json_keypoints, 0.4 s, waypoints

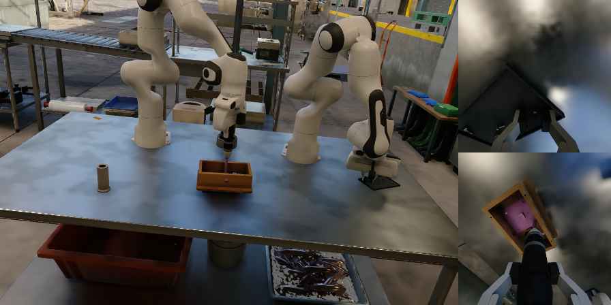R 382 19 974, 1 0 -100, -91 41 -1, 34. L 250 621 777, -3 2 -100, -28 -96 -1, 16. Camera 1668 50 1460, -91 -2 -40, -6 99 9
{"right": {"points": [380.8, 18.5, 1094.1, 406.2, 7.6, 974.3, 357.1, 29.7, 973.9]}, "left": {"points": [253.1, 618.2, 896.9, 244.6, 603.3, 776.8, 254.7, 637.8, 777.2]}}

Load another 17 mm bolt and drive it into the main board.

{"right": {"points": [381.0, 18.0, 1089.1, 401.9, 9.4, 969.2, 361.5, 27.8, 969.0]}}
